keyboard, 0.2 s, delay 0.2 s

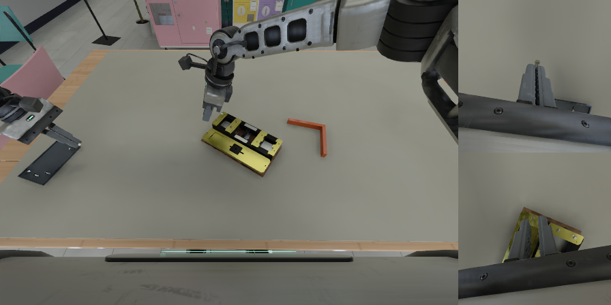R -69 365 377, -32 95 0, 0 0 100, 12. L -455 389 289, 32 95 0, -35 12 -93, 2. Base. Head 0 57. Camera 466, 0 84 55, 100 0 0

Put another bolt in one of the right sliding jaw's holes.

R> a35 r6 s11 j5 L> d43 r5 w9 k2 q4 l5
